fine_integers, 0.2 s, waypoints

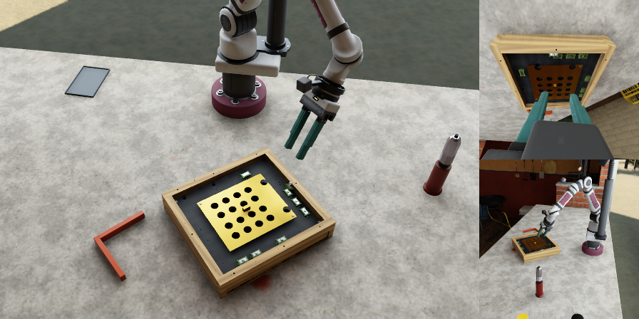R 369 186 188, 42 -35 -84, 78 61 13, 35. Camera 1135 169 966, -67 -10 -73, -15 99 0
36936,18633,18785,11674,22953,-1708,3520

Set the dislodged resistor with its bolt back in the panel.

36989,17645,15881,11247,23112,-2015,3819
